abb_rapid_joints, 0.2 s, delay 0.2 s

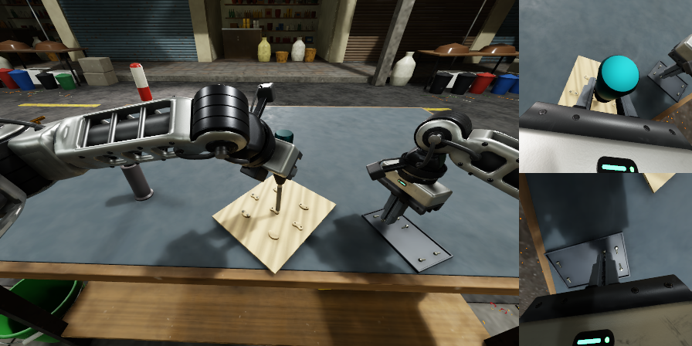R joints 66 56 -60 104 -100 102 -66, 435 -276 27, -1 2 -100, 94 34 0, 2. L joints 87 27 -77 118 -125 75 -122, 458 -28 142, 58 -41 -70, -57 -82 0, 35. Torso joints 250. Base. Camera 126 4 377, 80 4 -61, 5 -100 0
T_ROB_R: MoveAbsJ [65.8,56.0,-60.0,104.3,-99.7,101.7,-65.8], vmax, fine, tool0;
T_ROB_R: g_MoveTo 2.5;
T_ROB_L: MoveAbsJ [86.7,27.1,-77.4,118.5,-124.8,75.5,-122.5], vmax, fine, tool0;
T_ROB_L: g_MoveTo 34.7;
Set_torso [249.6];
Set_base [0.0,0.0,0.0];

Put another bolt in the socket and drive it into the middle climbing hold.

T_ROB_R: MoveAbsJ [61.0,53.8,-52.3,103.5,-86.6,91.0,-57.0], vmax, fine, tool0;
T_ROB_R: g_MoveTo 5.5;
T_ROB_L: MoveAbsJ [86.2,27.1,-77.8,118.5,-125.4,75.2,-122.3], vmax, fine, tool0;
T_ROB_L: g_MoveTo 0.0;
Set_base [-0.1,0.0,0.0];
